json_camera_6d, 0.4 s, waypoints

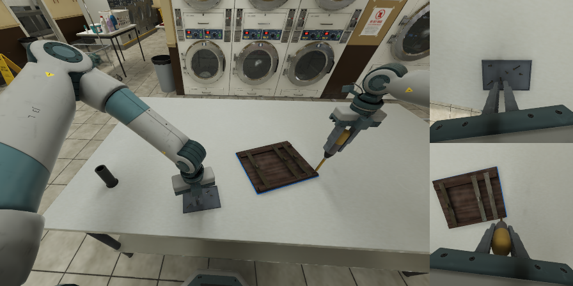R 449 18 596, 0 72 69, 100 4 -4, 35. L -68 222 600, 0 72 69, 95 -21 22, 13. Base. Camera 614, 0 -72 -70
{"right": {"position": [0.449, 0.018, 0.596], "rotation": [0.054, -0.693, 0.719, 0.999, 0.036, -0.040], "gripper": 0.035}, "left": {"position": [-0.068, 0.222, 0.600], "rotation": [-0.305, -0.662, 0.684, 0.952, -0.210, 0.221], "gripper": 0.013}, "base": [0.000, 0.000, 0.000]}

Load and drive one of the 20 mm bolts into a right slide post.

{"right": {"position": [0.446, 0.017, 0.595], "rotation": [0.054, -0.692, 0.720, 0.998, 0.030, -0.046], "gripper": 0.025}, "left": {"position": [-0.068, 0.222, 0.601], "rotation": [-0.305, -0.662, 0.684, 0.952, -0.210, 0.221], "gripper": 0.013}, "base": [0.000, 0.000, 0.000]}
